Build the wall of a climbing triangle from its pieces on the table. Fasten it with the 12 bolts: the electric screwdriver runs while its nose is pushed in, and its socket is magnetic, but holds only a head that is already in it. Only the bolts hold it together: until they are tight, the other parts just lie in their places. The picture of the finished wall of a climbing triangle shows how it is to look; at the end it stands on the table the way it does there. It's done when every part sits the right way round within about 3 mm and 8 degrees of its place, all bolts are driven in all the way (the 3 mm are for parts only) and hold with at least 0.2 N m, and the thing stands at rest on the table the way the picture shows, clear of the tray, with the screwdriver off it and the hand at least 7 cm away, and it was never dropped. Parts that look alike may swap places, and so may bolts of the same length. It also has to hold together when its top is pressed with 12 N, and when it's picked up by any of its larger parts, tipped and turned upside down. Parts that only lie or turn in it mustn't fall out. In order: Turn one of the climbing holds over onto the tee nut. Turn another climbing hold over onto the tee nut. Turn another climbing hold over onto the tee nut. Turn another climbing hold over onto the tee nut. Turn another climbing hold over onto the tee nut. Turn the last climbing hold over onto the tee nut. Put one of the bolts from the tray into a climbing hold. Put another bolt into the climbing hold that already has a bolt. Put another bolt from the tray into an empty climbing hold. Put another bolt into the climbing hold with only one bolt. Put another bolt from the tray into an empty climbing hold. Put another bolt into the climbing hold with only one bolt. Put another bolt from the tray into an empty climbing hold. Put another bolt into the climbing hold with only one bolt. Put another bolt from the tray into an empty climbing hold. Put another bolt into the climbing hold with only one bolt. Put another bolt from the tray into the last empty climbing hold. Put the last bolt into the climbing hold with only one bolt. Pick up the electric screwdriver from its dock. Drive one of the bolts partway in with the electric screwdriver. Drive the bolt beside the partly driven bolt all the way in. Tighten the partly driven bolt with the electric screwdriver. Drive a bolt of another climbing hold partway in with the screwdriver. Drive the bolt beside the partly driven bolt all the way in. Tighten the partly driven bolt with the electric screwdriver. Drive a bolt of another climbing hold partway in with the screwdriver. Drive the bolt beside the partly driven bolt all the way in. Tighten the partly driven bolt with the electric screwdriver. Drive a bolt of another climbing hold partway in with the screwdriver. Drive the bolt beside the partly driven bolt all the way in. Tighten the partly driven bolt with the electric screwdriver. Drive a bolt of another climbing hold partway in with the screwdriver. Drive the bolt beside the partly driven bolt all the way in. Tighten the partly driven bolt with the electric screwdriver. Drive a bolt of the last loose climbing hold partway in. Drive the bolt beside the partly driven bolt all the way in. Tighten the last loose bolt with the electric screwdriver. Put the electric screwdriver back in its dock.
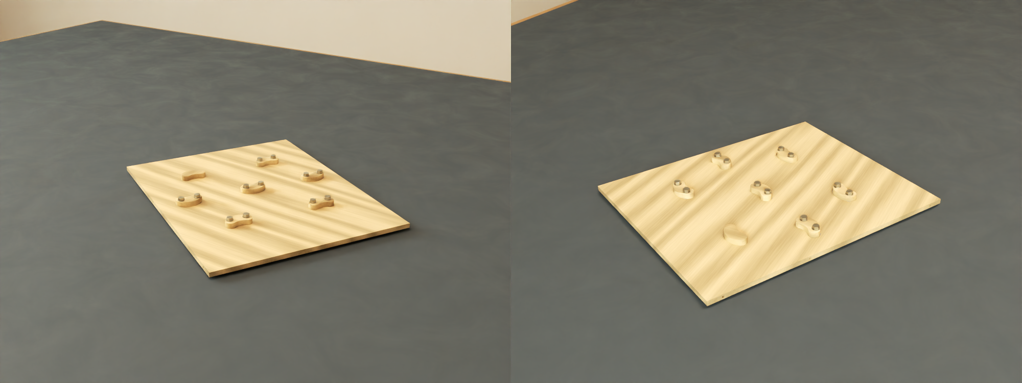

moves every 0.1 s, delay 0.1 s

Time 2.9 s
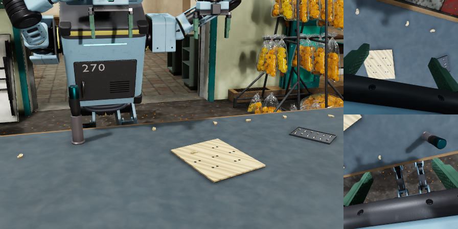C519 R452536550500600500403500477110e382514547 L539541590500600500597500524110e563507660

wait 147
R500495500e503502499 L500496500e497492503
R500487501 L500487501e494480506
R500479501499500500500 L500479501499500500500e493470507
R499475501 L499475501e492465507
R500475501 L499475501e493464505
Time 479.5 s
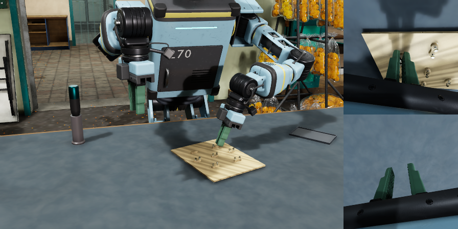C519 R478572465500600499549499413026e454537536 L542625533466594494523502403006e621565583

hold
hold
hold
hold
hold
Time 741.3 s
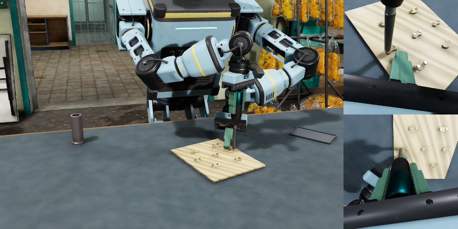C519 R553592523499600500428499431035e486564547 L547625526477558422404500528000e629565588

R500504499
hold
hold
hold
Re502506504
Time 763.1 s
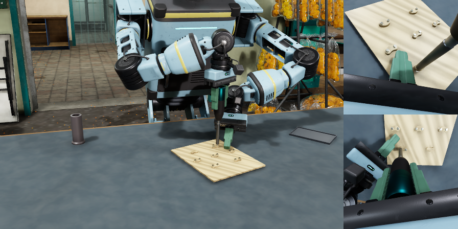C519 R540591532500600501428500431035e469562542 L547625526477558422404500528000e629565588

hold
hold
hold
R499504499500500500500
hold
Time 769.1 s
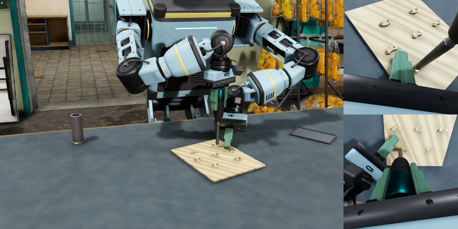C519 R540592532500600500428500431035e469566543 L547625526477558422404500528000e629565588

R500503500
R500499500
R500497500
R500498500
L501507501
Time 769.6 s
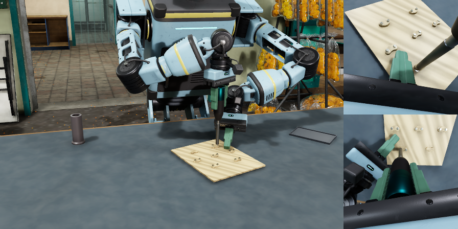C519 R540591532500600501428500431035e470566543 L547625526477558422404500528000e629565588

R501499500
L501506501
hold
hold
hold
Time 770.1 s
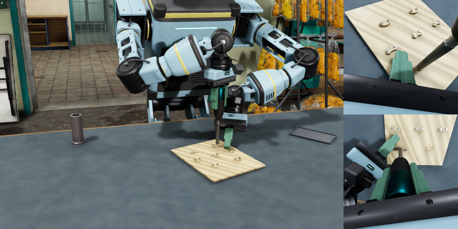C519 R540591532500600501428500431035e470566543 L547625526477558422404500528000e629565588

hold
hold
hold
hold
hold
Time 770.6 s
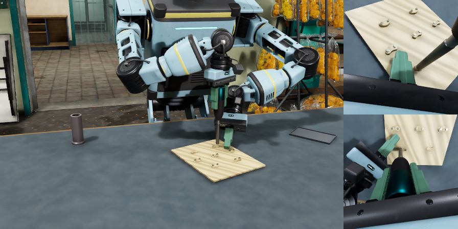C519 R540591532500600501428500431035e470566543 L547625526477558422404500528000e629565588

hold
hold
hold
hold
hold
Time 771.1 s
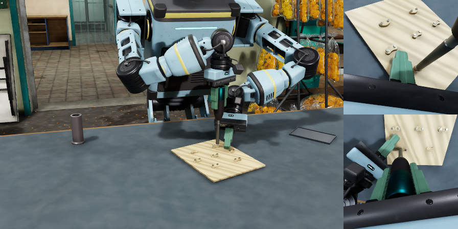C519 R540591532500600501428500431035e470566543 L547625526477558422404500528000e629565588

hold
hold
hold
R499501500
R499503500
R500504499
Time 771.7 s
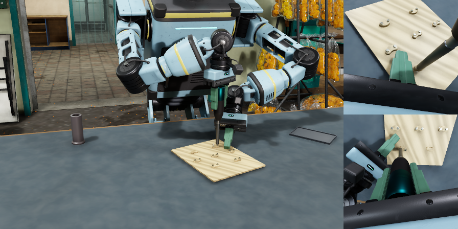C519 R540591532500600500428500431035e469566543 L547625526477558422404500528000e629565588

R500506499
hold
L500507501
hold
hold
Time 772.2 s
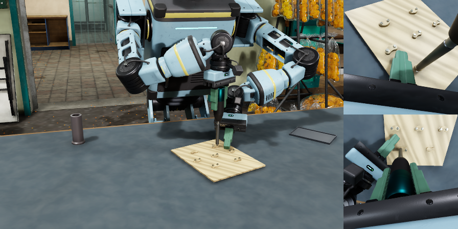C519 R540592532500600500428500431035e469566544 L547625526477558421404500528000e629565588

R500504500
R500505500
hold
R500504499 L501506501
hold
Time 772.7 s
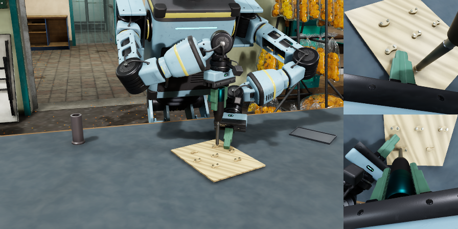C519 R540592533500600500428500431035e469567544 L547625526477558421404500528000e629565588

hold
hold
hold
hold
hold
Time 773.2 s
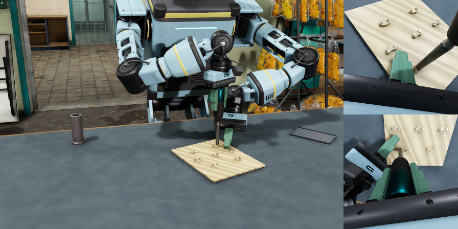C519 R540592532500600500428500431035e469567544 L547625526477558422404500528000e629565588

hold
hold
R500502499
R500499500
R500496499e499494497
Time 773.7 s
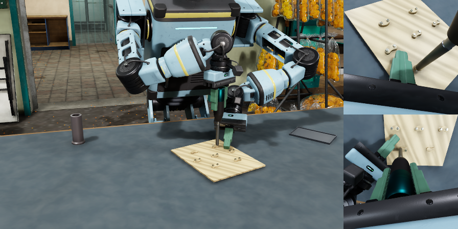C519 R540592532500600501428500431035e470566544 L547625526477558422404500528000e629565588

R500492499e498489495
R499488496e497485494
R497489491e494481493
R496493489e493482493
R496496492
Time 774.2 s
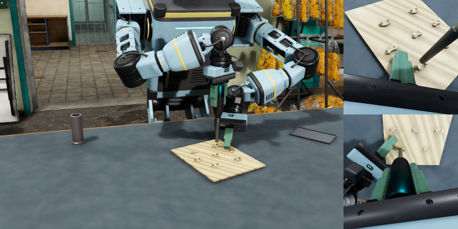C519 R539588530500600501428500431035e468560541 L547625526477558422404500528000e629565588

Re496493497 L501507501
R500499499
L501506501
hold
hold
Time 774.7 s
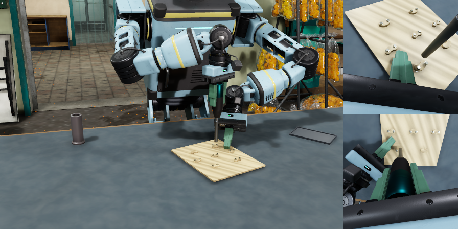C519 R538587529500600501428500431035e466557540 L547625526477558422404500528000e629565588

hold
hold
hold
hold
hold
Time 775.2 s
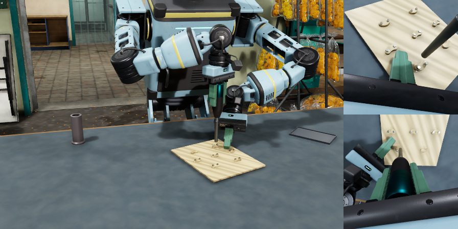C519 R538587529500600501428500431035e466557540 L547625526477558422404500528000e629565588

hold
hold
hold
hold
hold
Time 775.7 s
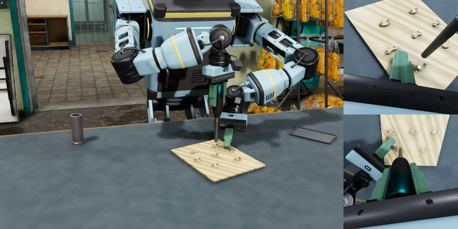C519 R538587529500600501428500431035e466557540 L547625526477558422404500528000e629565588

hold
hold
hold
hold
hold
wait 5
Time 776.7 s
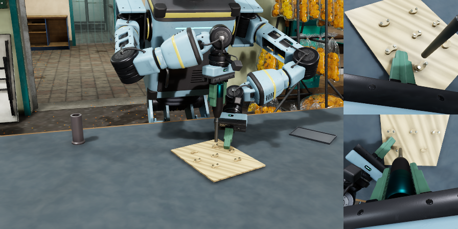C519 R538587529500600501428500431035e466557540 L547625526477558422404500528000e629565588

R498501501
R496502503
R496503504
R496503504
R497503502
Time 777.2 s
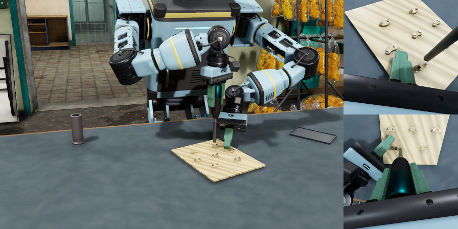C519 R537588530500600501428500431035e465558540 L547625526477558422404500528000e629565588

R498502501
R499502501
R500502500
R500502500
R500502500
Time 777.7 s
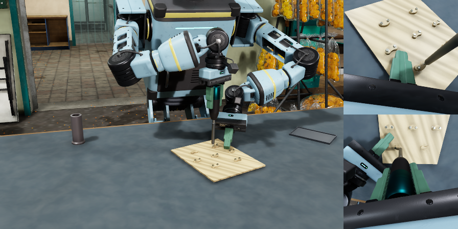C519 R536590531500600501428500431035e463559540 L547625526477558422404500528000e629565588

hold
R501501499
hold
hold
hold
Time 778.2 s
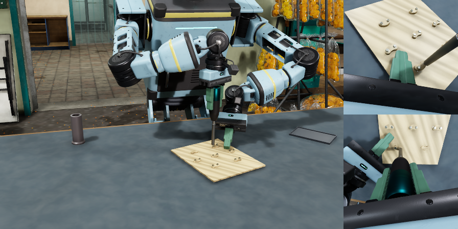C519 R536591531500600501428500431035e463560540 L547625526477558422404500528000e629565588

hold
Re506515506
hold
hold
hold
hold
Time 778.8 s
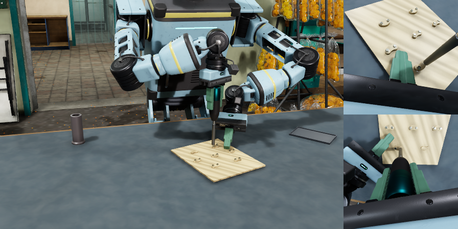C519 R536591531500600501428500431035e465563542 L547625526477558422404500528000e629565588

R500499499
hold
R501499498
hold
hold
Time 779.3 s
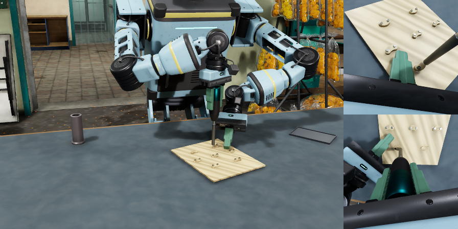C519 R536591530500600501428500431035e465563542 L547625526477558422404500528000e629565588

hold
hold
hold
Re504505503
hold
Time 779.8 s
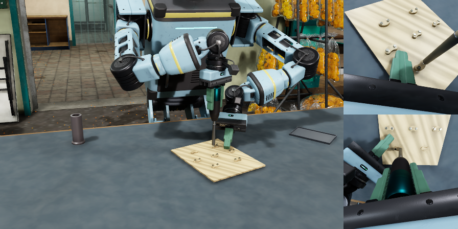C519 R536591530500600501428500431035e466564542 L547625526477558422404500528000e629565588

hold
R500502499
R500504499
R500504500
R500505500
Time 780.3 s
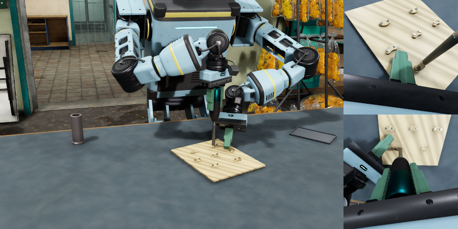C519 R536591530500600501428500431035e466565543 L547625526477558422404500528000e629565588

hold
hold
hold
hold
hold
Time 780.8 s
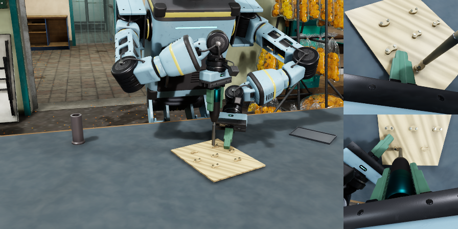C519 R536592530500600501428500431035e466565543 L547625526477558422404500528000e629565588

R500504499
hold
hold
hold
R500504500
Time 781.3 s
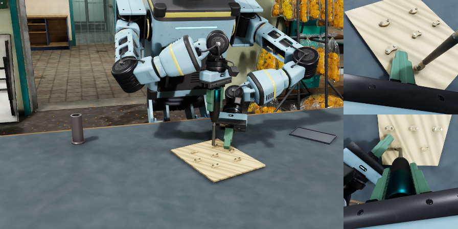C519 R536592530500600501428500431035e466565543 L547625526477558422404500528000e629565588

hold
hold
hold
hold
Re503508503
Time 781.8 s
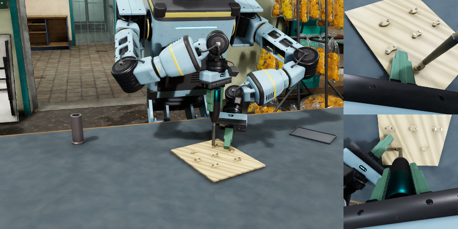C519 R536592530500600500428500431035e466565543 L547625526477558422404500528000e629565588

hold
hold
R500503499
R500504499
hold
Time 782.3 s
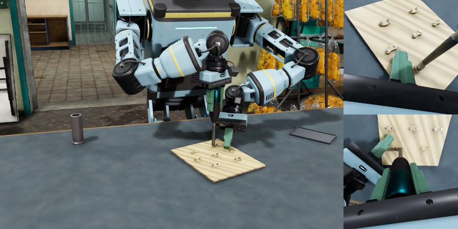C519 R536592530500600501428500431035e466567544 L547625526477558422404500528000e629565588

R500504499
R500505499
hold
hold
hold
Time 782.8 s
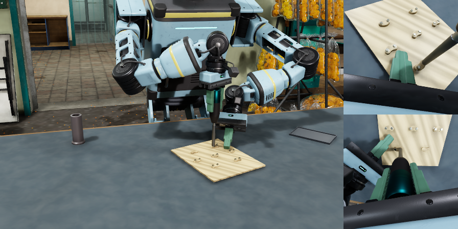C519 R536592530500600501428500431035e466567544 L547625526477558422404500528000e629565588

hold
hold
R500505500
hold
hold
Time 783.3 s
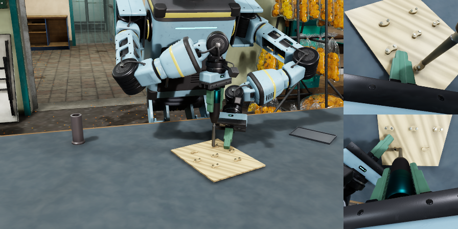C519 R536593530500600500428500431035e466567544 L547625526477558422404500528000e629565588

R500504499
hold
hold
R500505499
hold
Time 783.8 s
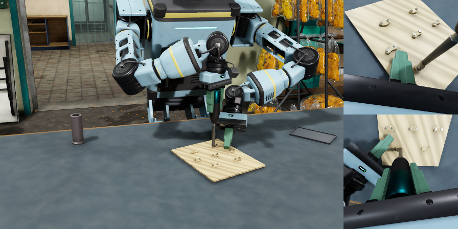C519 R536593530500600501428500431035e466567544 L547625526477558422404500528000e629565588

hold
hold
hold
hold
R500505500
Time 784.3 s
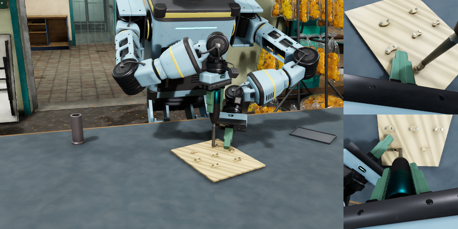C519 R536593530500600501428500431035e466567544 L547625526477558422404500528000e629565588

hold
hold
R500504499
hold
hold
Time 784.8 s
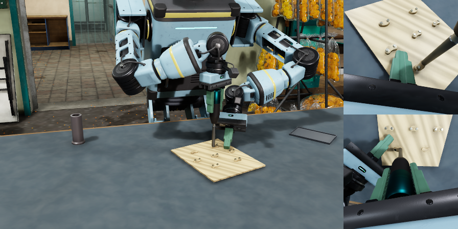C519 R536593530500600501428500431035e466567544 L547625526477558422404500528000e629565588

hold
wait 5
R500503499
R500500499
R500496499
R501492500e501492496
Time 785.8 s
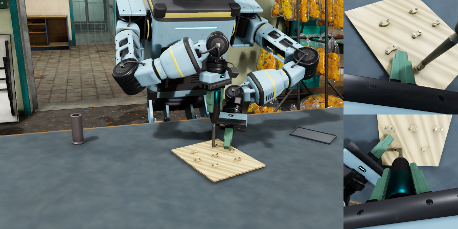C519 R536592530500600501428500431035e466567544 L547625526477558422404500528000e629565588

R504488501e502486494
R508489504e504483494
R509494505500500501500e505485495
R507498504e503489497
R504500502 L501507501
